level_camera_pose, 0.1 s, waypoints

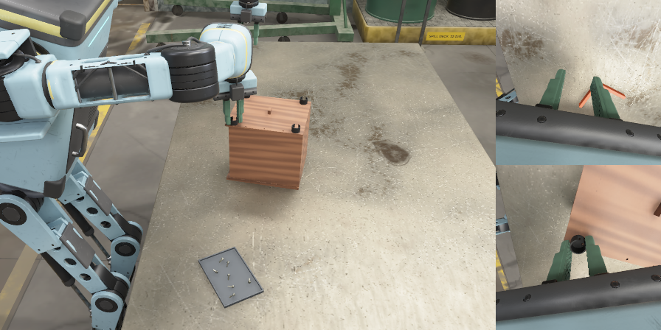R -37 679 1103, 0 100 1, 95 0 30, 21. L 3 658 1563, 0 100 0, 98 0 -22, 37. Base. Camera 881, 0 60 80, 100 0 0
R491670526500600501595500530021 L501665641500600500598500478037 B500500500

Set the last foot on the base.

R491670526500600501595500530000
